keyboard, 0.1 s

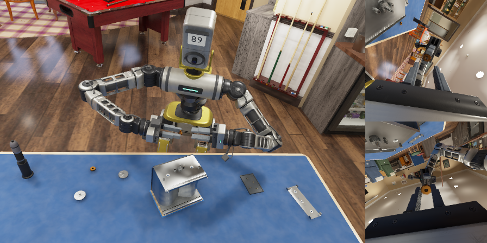R 53 677 748, 99 7 -7, 8 -11 99, 25. L 120 669 745, -97 11 19, -16 -96 -22, 37. Base. Camera 1759, 7 63 77, 99 -11 0

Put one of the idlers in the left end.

R> a1 f7 s5 k2 q4 j4 x25 L> d13 f4 s4 k1 e1 l5
